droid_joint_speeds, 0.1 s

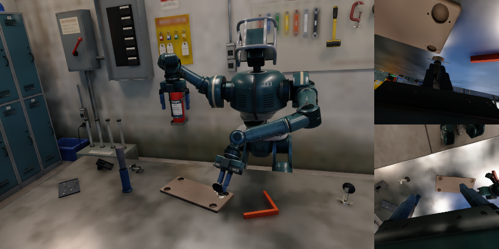R joints -16 127 35 103 -52 94 -149, 386 -328 355, 0 0 -100, 0 100 0, 110. L joints 84 5 -100 74 -129 56 -109, 603 -76 87, 60 -22 -77, 26 96 -8, 13. Torso joints 331. Base. Camera 1499 170 677, -88 -35 -32, -34 93 -10

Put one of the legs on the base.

[0.00, 0.00, 0.00, 0.00, 0.00, 0.00, 0.00, 0.00, -0.16, -0.41, -0.17, -0.60, -0.20, -0.20, -0.13, 1.00, 0.000, 0.000, 0.000, 0.00]
